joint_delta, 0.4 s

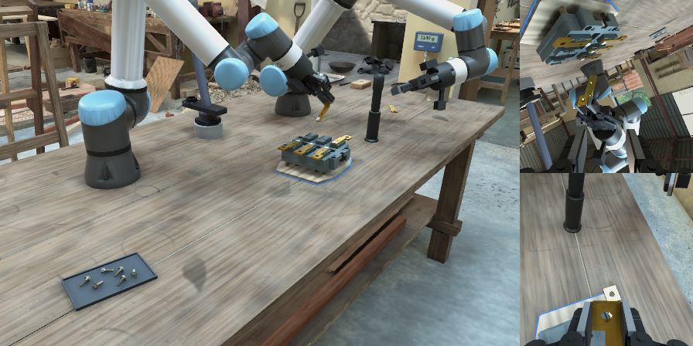R joints 34 10 126 177 73 -38, 424 69 201, 38 60 -71, 92 -29 26, 23. L joints -11 35 76 40 46 -11, 590 218 222, -53 -82 -23, 71 -57 40, 34. Camera 1072 -979 520, -59 69 -42, 76 65 1

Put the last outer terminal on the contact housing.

R590552325097611440489 L412440564613574605500
